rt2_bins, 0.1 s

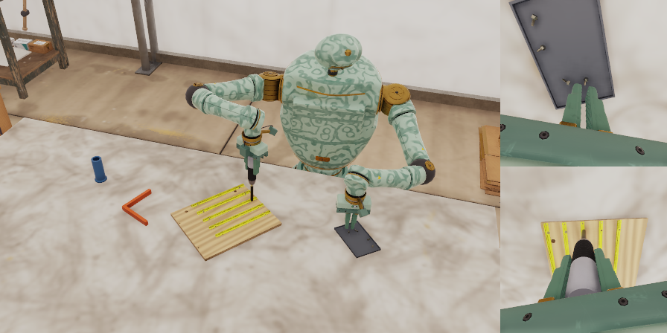R 494 -231 165, -1 1 -100, 56 83 0, 31. L 563 133 31, 1 0 -100, 13 -99 0, 8. Base. Camera 1832 58 1240, -77 -17 -61, -22 98 0

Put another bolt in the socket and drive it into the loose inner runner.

0 128 128 128 128 128 128 207 128 128 125 128 128 128 234 128 128 128
